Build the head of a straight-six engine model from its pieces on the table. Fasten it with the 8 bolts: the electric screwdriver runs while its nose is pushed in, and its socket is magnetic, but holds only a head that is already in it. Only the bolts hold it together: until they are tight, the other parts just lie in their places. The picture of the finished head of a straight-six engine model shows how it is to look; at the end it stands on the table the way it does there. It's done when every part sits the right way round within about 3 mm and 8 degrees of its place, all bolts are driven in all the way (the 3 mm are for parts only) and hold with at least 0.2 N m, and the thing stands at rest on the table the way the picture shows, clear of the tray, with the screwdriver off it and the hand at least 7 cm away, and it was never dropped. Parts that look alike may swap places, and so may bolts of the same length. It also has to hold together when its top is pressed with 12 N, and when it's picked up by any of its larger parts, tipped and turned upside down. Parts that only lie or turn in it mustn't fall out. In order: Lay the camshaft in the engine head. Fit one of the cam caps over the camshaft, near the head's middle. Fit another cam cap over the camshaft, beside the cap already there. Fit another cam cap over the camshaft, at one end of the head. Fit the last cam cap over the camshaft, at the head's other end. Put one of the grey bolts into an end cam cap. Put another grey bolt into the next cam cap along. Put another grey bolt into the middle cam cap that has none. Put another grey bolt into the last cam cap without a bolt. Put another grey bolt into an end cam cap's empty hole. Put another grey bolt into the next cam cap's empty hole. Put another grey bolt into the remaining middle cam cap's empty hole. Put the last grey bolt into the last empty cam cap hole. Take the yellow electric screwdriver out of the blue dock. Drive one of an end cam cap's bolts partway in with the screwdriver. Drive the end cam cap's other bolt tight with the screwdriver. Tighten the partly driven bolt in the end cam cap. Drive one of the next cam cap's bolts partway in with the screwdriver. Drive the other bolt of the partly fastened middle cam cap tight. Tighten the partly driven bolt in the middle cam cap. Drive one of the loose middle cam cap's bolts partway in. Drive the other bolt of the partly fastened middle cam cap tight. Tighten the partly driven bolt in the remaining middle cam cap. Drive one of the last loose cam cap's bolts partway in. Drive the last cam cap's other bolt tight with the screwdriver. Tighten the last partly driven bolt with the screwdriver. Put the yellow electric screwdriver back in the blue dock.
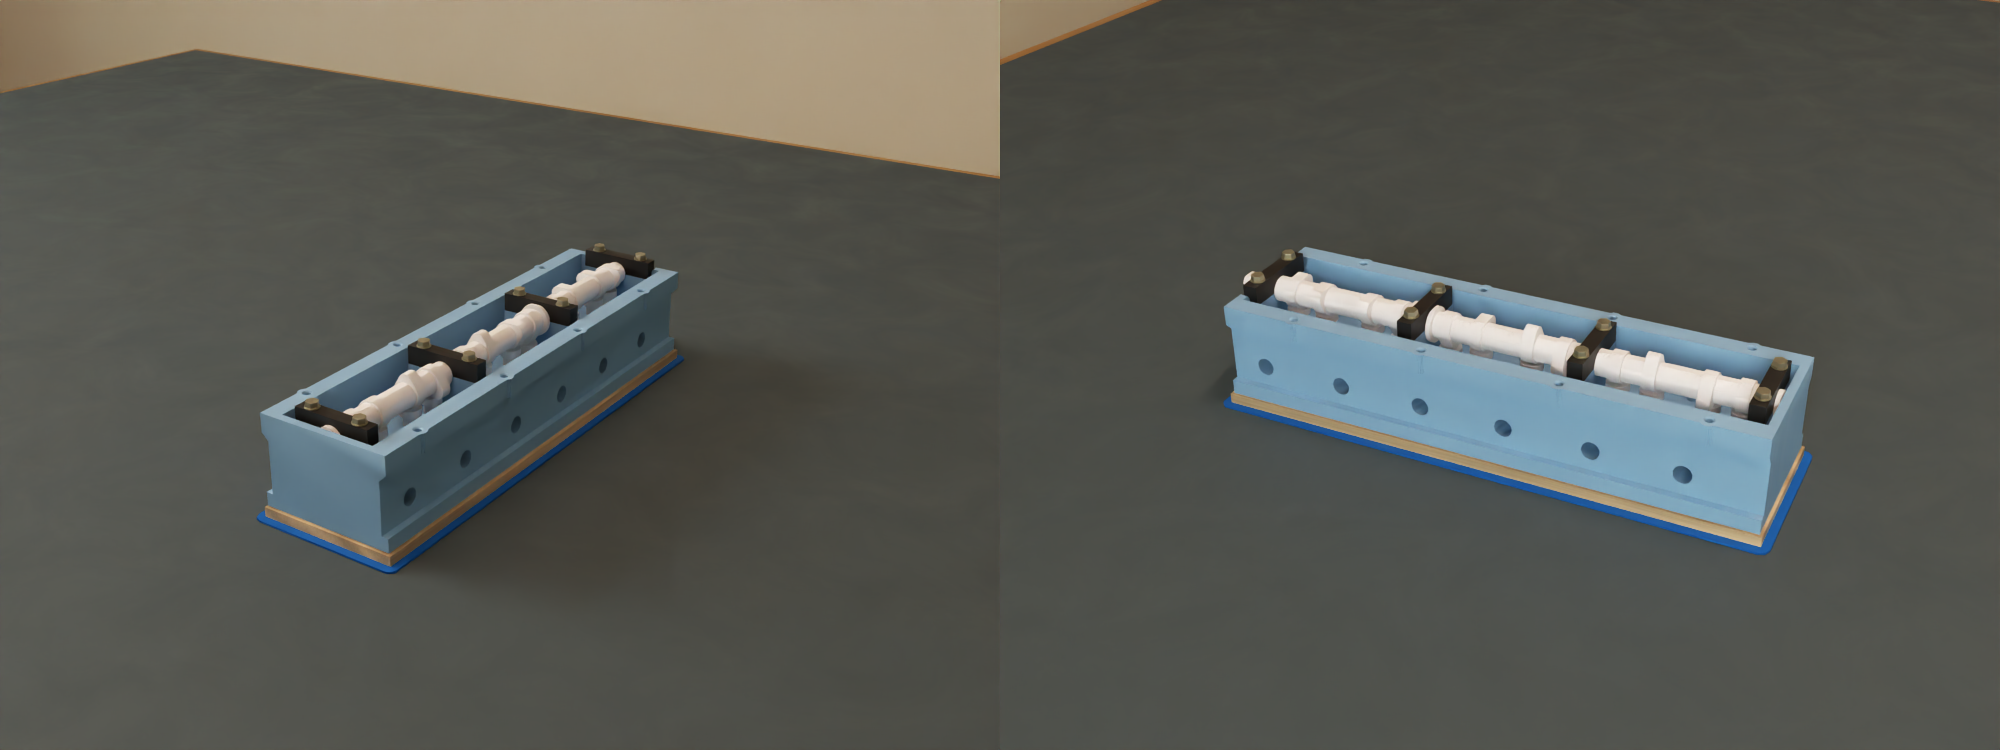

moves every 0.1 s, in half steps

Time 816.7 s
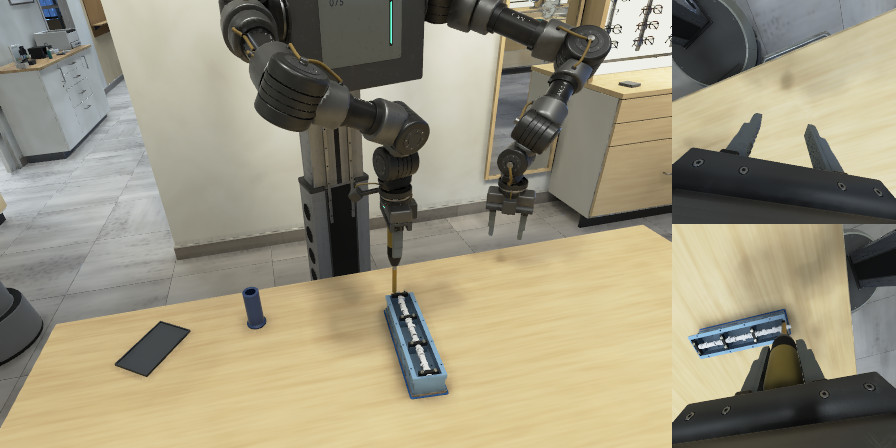C531 R524645453499600500490500599035e478546427 L602664493500600500592500461060e642557521

R500506500
R500506500
hold
hold
R498504499
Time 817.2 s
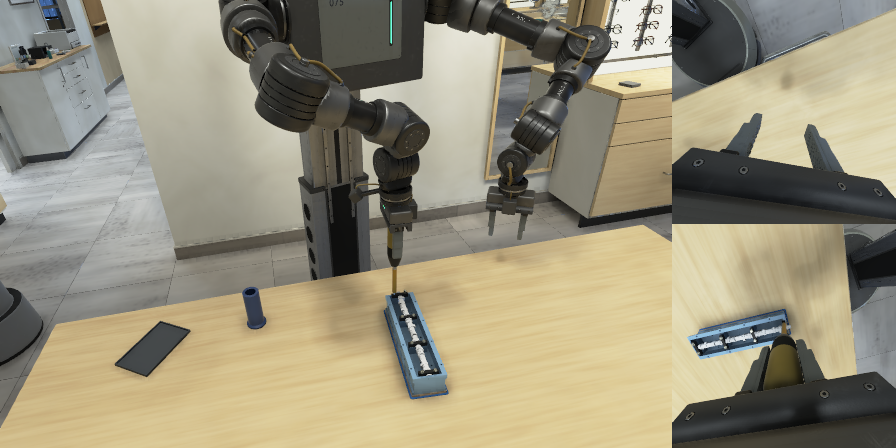C531 R524645454499600499490500599035e478546427 L602664493500600500592500461060e642557521

hold
hold
R498506499
hold
hold
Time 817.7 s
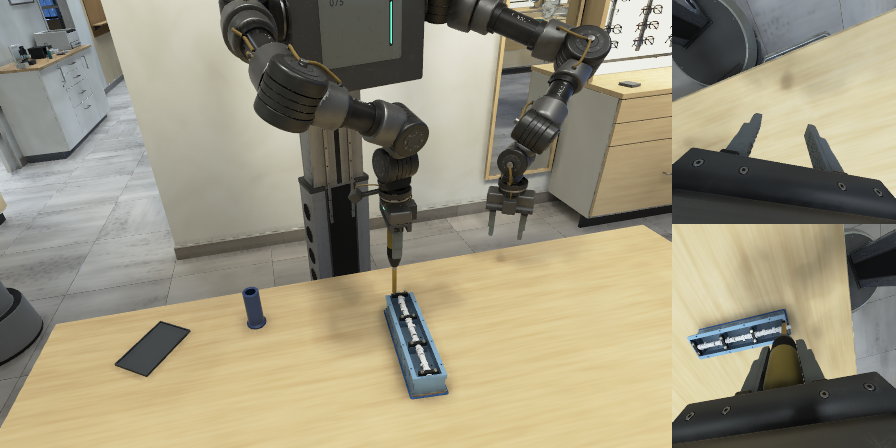C531 R524645453500600500490500599035e478547427 L602664493500600500592500461060e642557521

hold
R498506499
hold
R500506500
hold
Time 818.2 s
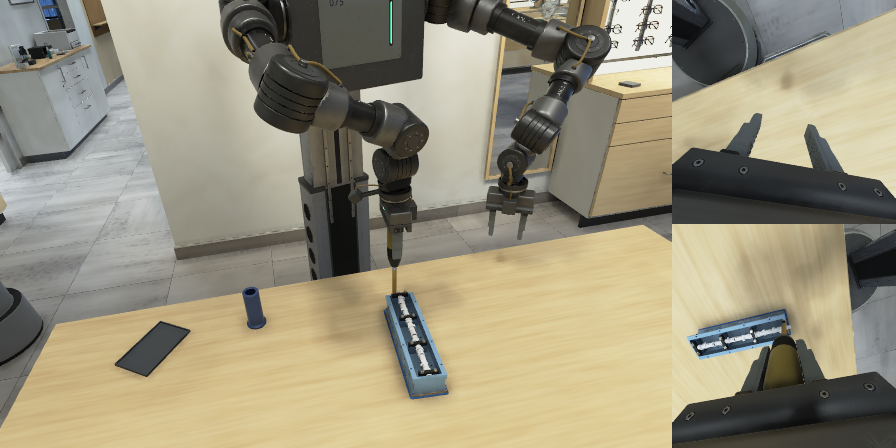C531 R524646453500600500490500599035e478547427 L602664493500600500592500461060e642557521

hold
hold
hold
hold
R498506499
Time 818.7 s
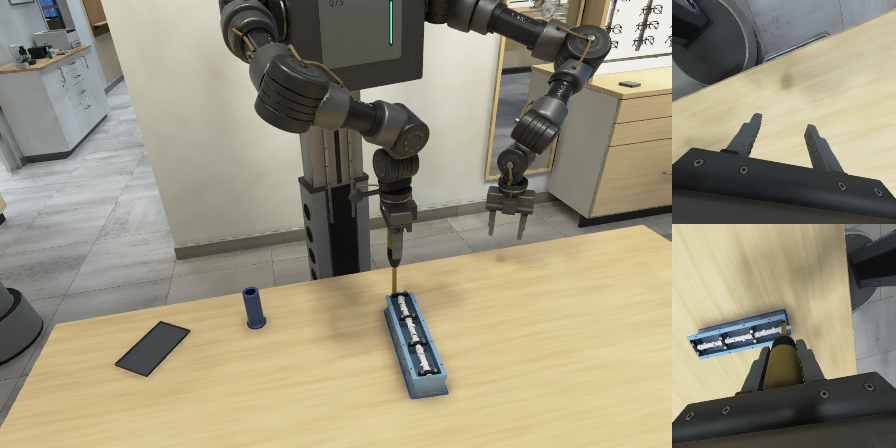C531 R524646453500600500490500599035e478547427 L602664493500600500592500461060e642557521

hold
hold
hold
hold
R499506502
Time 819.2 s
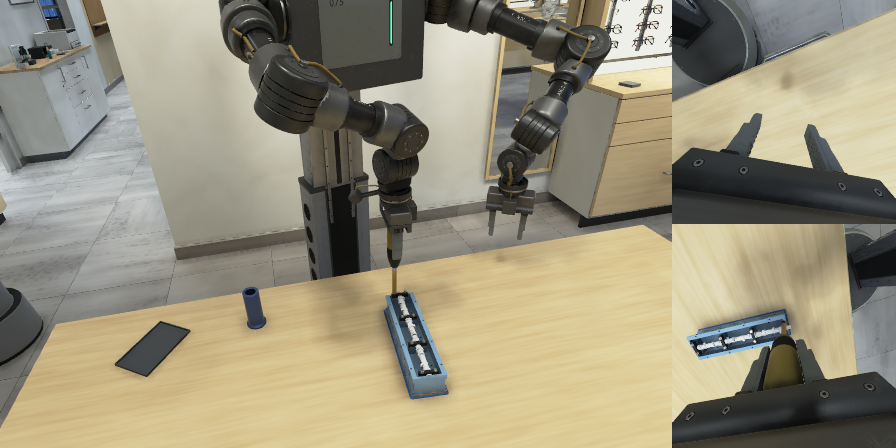C531 R524646453500600500489500599035e478547427 L602664493500600500592500461060e642557521

hold
hold
hold
hold
hold
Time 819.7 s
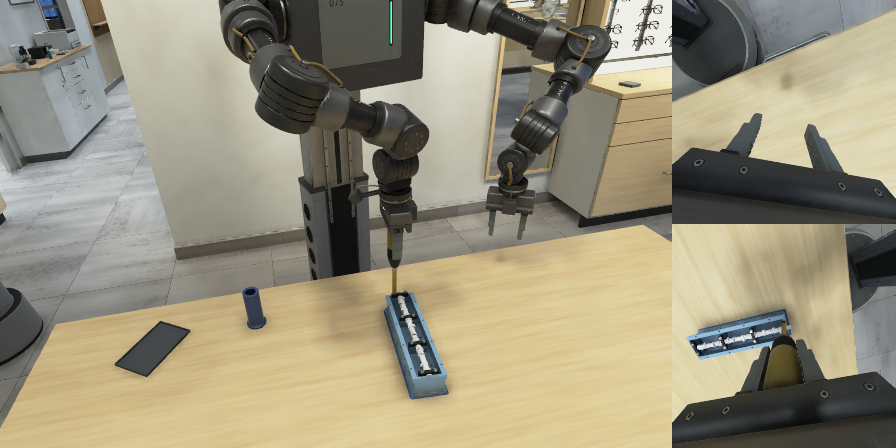C531 R524646454500600499490501599035e478547427 L602664493500600500592500461060e642557521

R498504499
R498502499
R498500499
R499498502
hold
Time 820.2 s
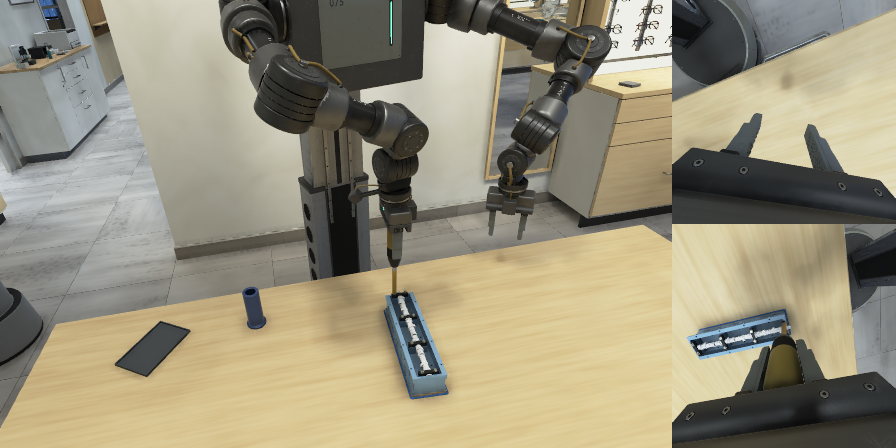C531 R524646454500600499490501599035e478547427 L602664493500600500592500461060e642557521

hold
hold
hold
R498500499
hold
hold
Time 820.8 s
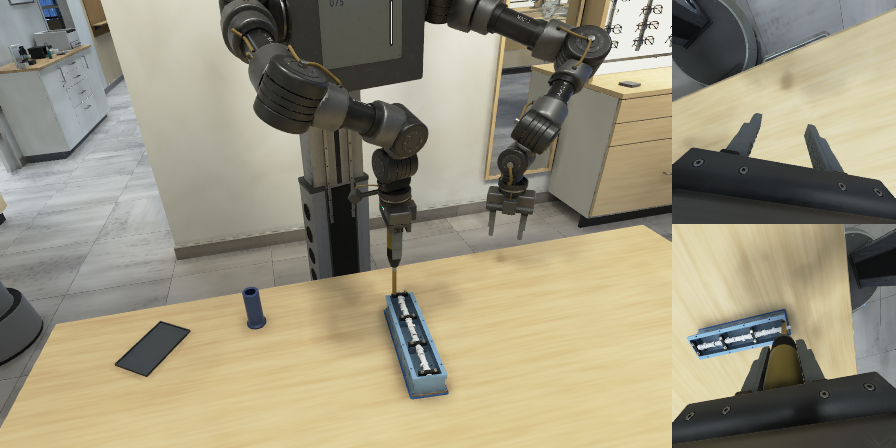C531 R524646454500600499490501599035e478547427 L602664493500600500592500461060e642557521

hold
hold
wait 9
R500496500
R500490500
R502484501
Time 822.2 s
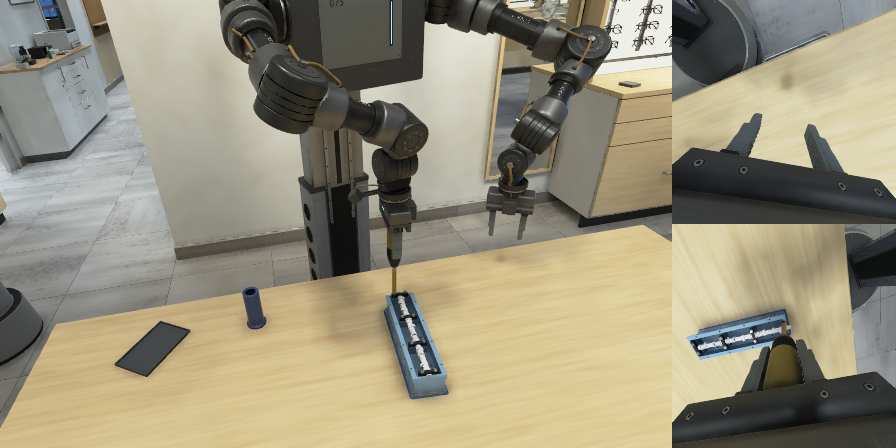C531 R524645453500600500490500599035e478547427 L602664492500600500592500461060e642557521

R511480500
R522480499
R534482501
R538486501
R532492501
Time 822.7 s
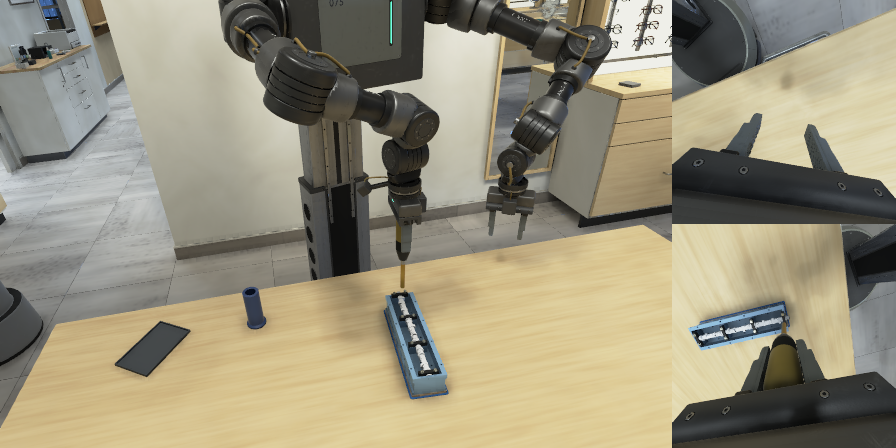C531 R530641453500600500490500599035e483544428 L602664492500600500592500461060e642557521

R523496500e521492507
R513498500
hold
hold
hold
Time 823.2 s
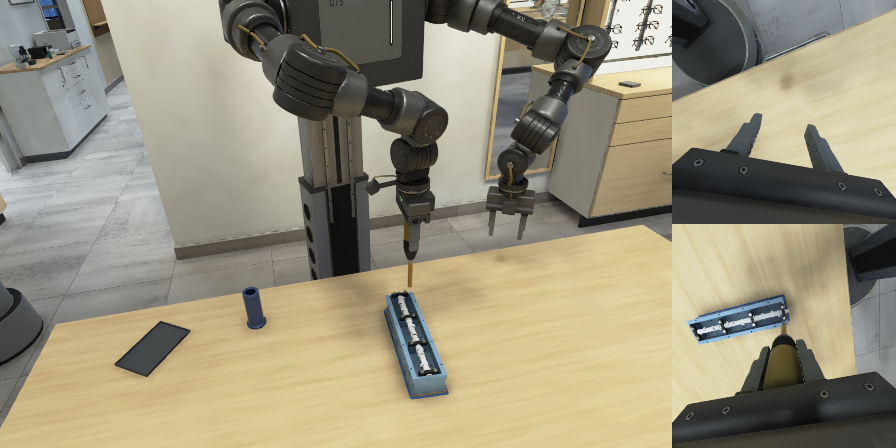C531 R533641453500600499490501599035e486543429 L602664493500600500592500461060e642557521

hold
hold
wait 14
R497498501
R495500502
R493502502
